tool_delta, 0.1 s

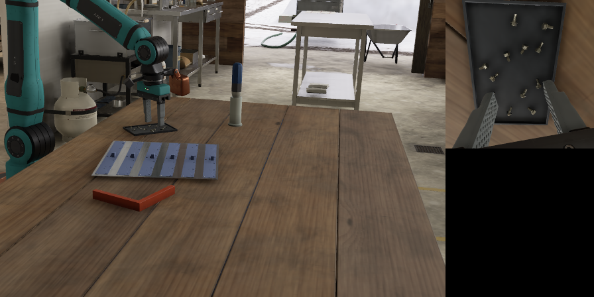R -203 473 1879, 3 100 4, -72 0 70, 54. Base. Camera 502, 1 29 96, 100 -3 0

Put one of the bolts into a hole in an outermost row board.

R486503501499496476484 B500500500
